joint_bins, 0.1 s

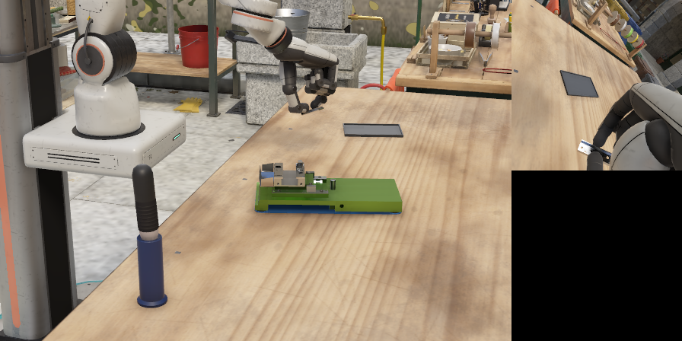R joints 5 -1 131 -105 -45 78, 528 99 876, 19 2 -98, 51 85 11, 3, tips 24 49 155, 26 81 158, 9 64 89, -14 61 79, -31 59 72. Torso joints 412. Base. Camera 963 -1733 1415, -28 90 -34, 95 30 0

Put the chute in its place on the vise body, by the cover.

129 123 133 131 139 131 1 128 128 128 128 128 128 128 128 128 128 128 128 128 128 128 128 128 128 128
